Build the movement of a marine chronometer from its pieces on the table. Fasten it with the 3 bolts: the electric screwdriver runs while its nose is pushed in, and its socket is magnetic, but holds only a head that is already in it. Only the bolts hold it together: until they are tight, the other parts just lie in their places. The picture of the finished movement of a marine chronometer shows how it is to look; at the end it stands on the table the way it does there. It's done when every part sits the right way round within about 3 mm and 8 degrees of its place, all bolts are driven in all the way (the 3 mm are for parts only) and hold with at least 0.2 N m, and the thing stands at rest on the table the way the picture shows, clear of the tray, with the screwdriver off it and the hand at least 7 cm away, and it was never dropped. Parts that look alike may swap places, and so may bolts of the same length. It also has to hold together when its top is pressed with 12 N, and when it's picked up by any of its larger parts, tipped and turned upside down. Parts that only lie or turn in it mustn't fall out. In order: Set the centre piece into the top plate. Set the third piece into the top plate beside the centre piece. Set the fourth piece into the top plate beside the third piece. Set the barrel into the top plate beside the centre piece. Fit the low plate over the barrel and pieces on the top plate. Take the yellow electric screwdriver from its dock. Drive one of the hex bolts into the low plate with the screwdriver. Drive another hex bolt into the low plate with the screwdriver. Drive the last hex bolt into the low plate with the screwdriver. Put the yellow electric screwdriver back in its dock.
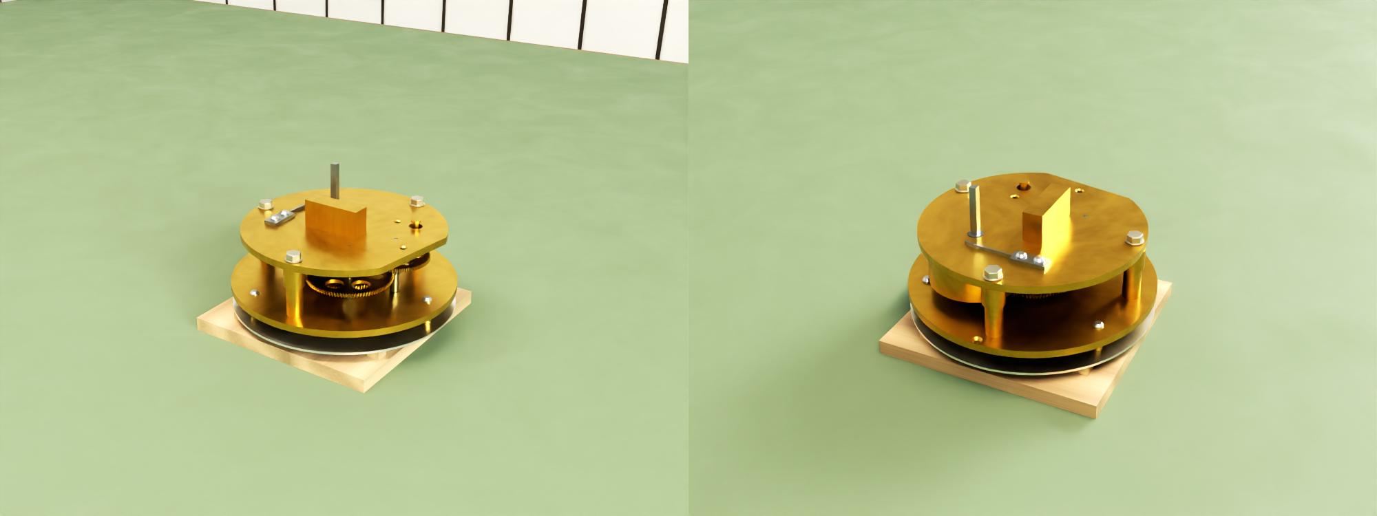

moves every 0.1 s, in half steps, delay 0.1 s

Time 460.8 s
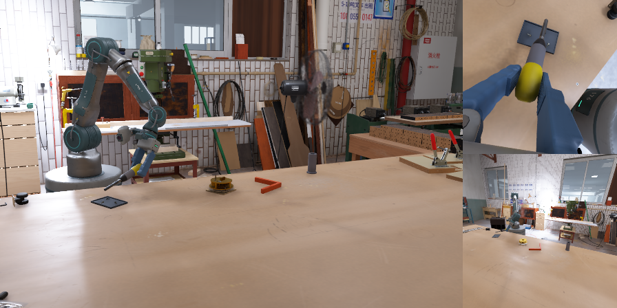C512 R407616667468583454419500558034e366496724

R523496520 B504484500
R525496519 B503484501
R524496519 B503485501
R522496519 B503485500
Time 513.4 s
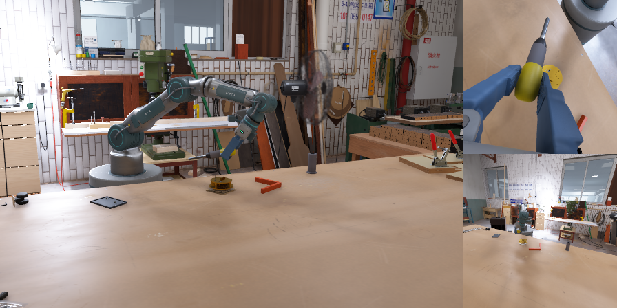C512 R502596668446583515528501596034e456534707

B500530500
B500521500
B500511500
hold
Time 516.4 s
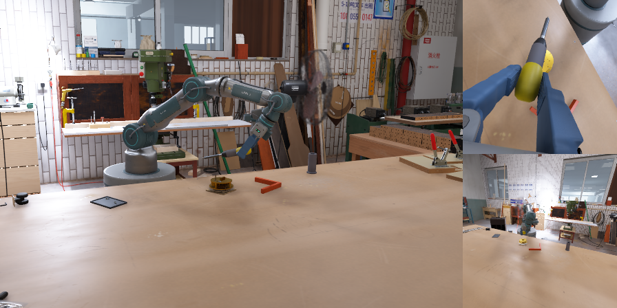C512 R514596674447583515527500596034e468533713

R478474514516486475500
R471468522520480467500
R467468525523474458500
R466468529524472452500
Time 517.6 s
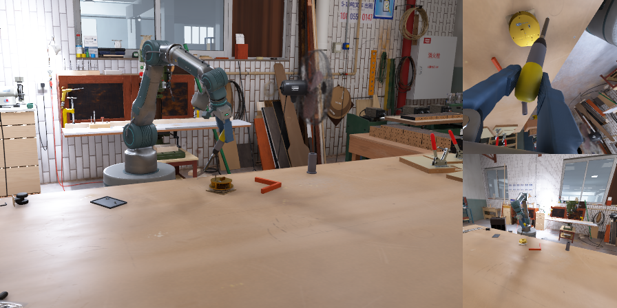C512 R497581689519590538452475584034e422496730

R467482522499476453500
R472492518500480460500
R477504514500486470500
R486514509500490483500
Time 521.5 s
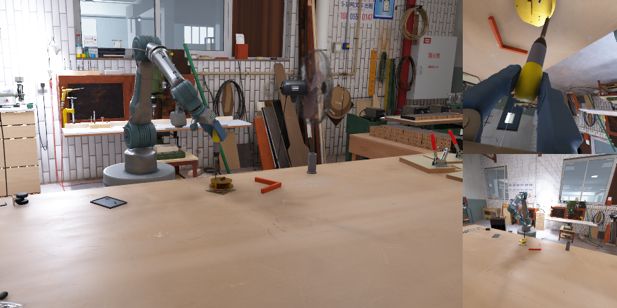C512 R489583695546576546428501570034e412493735

R497498500
R496498501
R497498500
R497498500
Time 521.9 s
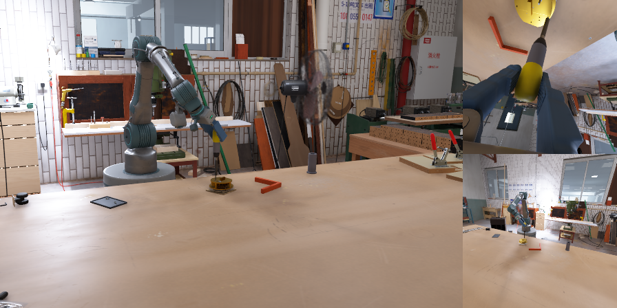C512 R489583695546575546428501570034e412493735

R499498499500500500500
R500498500
R501498501
R500498503
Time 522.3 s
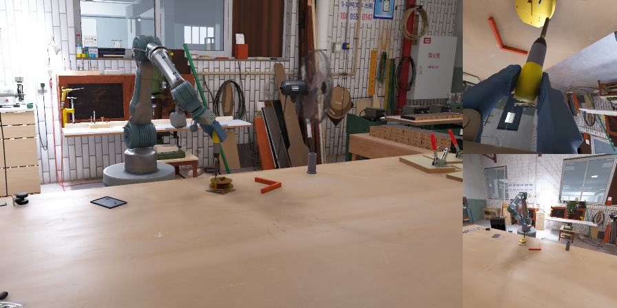C512 R490584694546575547428501570034e412493735

R499498504
R496498504
R496498501
R496498499
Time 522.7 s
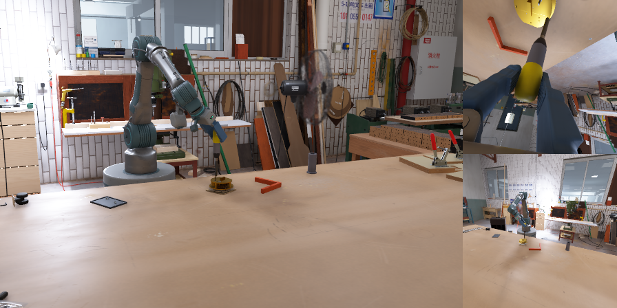C512 R489584695546576546428501570034e412493735

hold
R499498499
R500498500
hold
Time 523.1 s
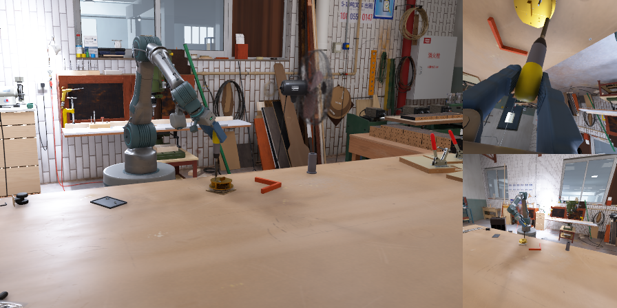C512 R489585694546575547428501570034e412493734

R500498503
R499500504
R497500503
hold
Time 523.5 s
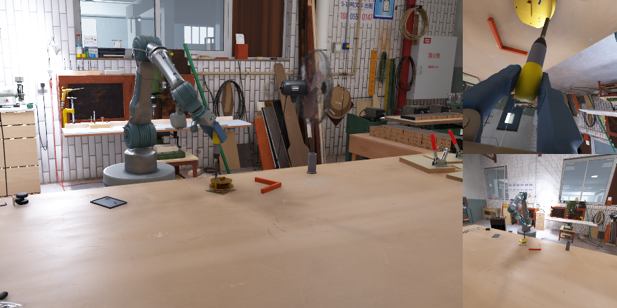C512 R489585695546576546428501570034e412493735

R497498500
hold
R499498501
hold
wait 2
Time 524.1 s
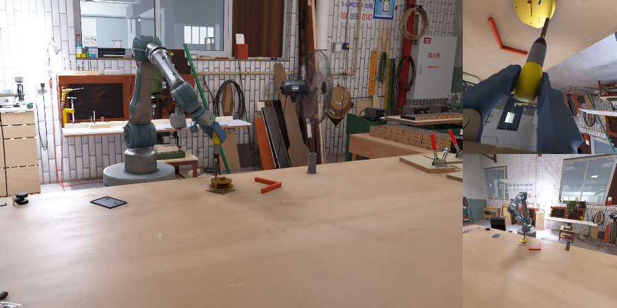C512 R489585695547575546428501570034e412493735

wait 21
R499500501
R499502501
R499504501
hold
hold
R499504501
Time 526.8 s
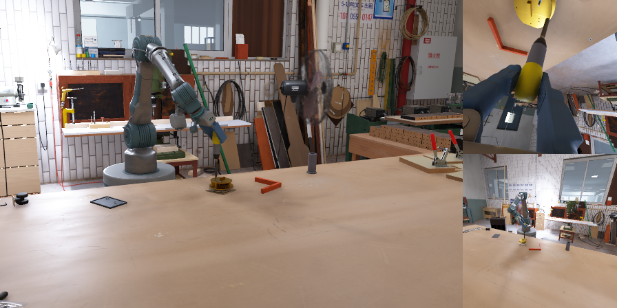C512 R489585695547575546428501570034e412493734

hold
hold
R499504501
hold
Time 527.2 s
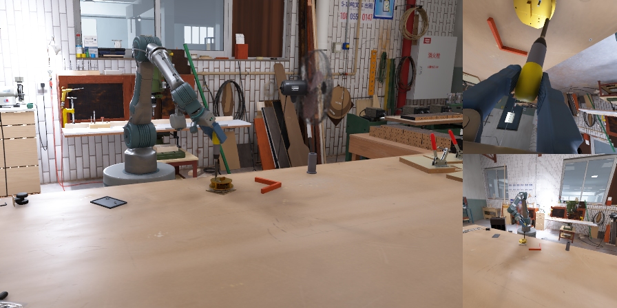C512 R489585695547575547428501570034e412493734

hold
hold
R499504501
hold
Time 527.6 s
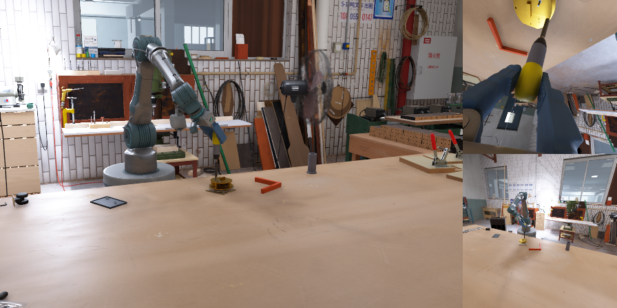C512 R489585695547575547428501570034e412493734

R499504501
hold
R500504503
hold
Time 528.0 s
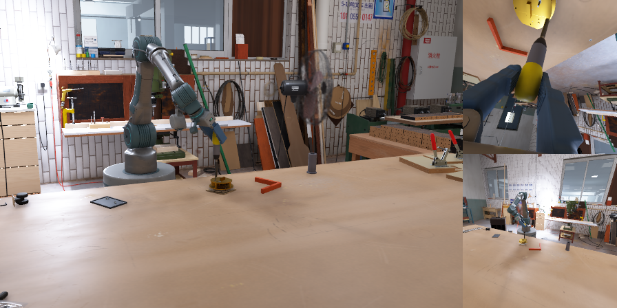C512 R489586695547575547428501570034e412493734

R499504501
R499504501
hold
hold
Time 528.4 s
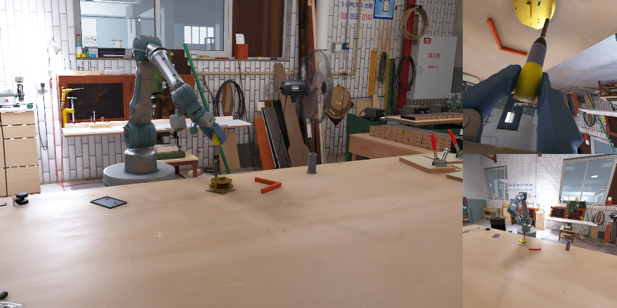C512 R489586694547575547428501570034e412494734

R499504501
hold
R499506501
hold
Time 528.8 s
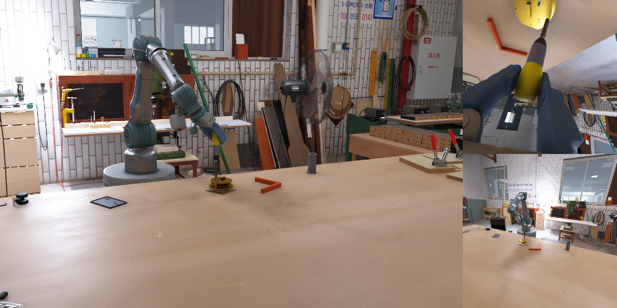C512 R489586694547575547428501570034e412494734

hold
hold
hold
hold
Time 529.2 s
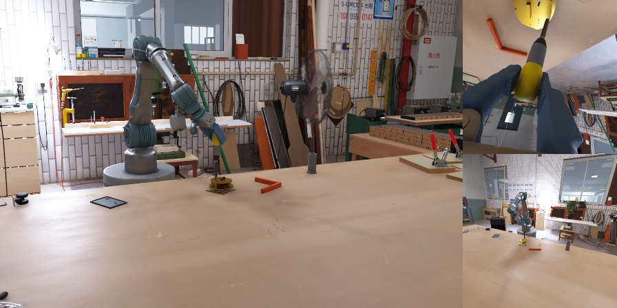C512 R489586694547575547428501570034e413494734

hold
hold
R500504503
hold
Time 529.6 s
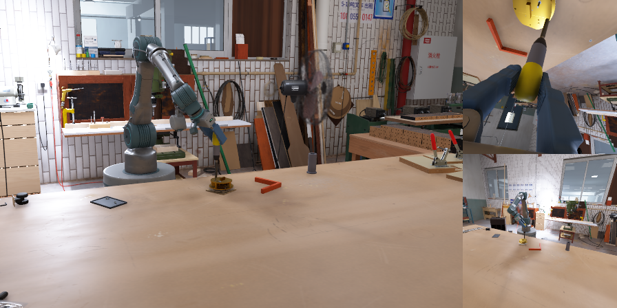C512 R489586694547575547428501570034e413494734

hold
R499504501
hold
hold
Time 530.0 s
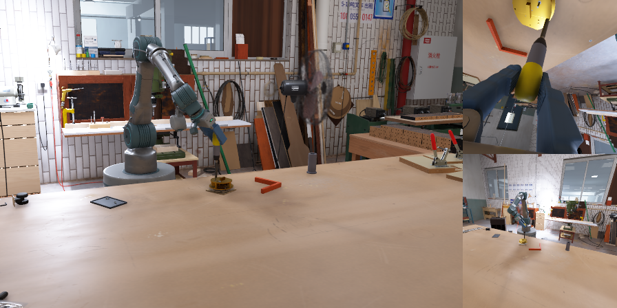C512 R489587695546575547428501570034e413494734

hold
R500504503
hold
hold
R499504501
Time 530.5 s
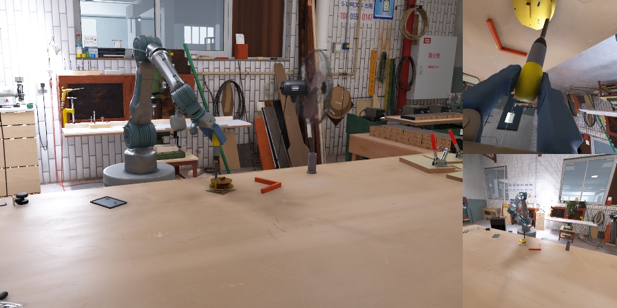C512 R489587695547575547428501570034e413494734

hold
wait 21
R500498503
R499494504
R497494506
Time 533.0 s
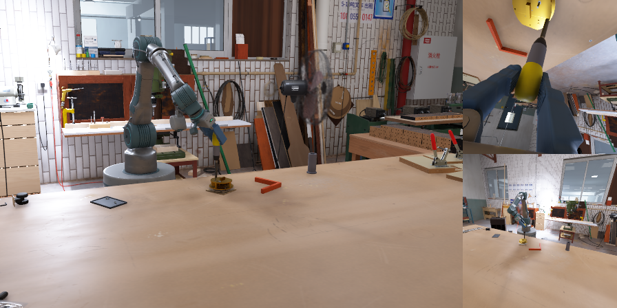C512 R489586694547575547428501570034e413494734

R497494506
R496496507
R496494507
R494492508
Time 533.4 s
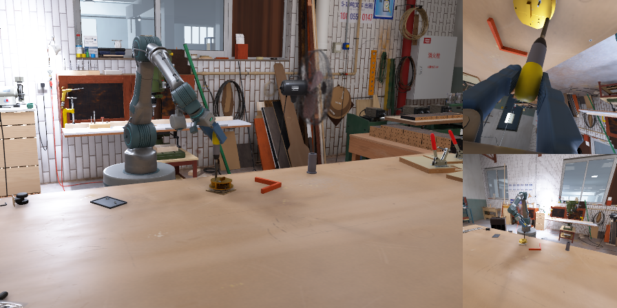C512 R489586695547576546428502570034e412493735

R493492507
R494492506
hold
R496494504
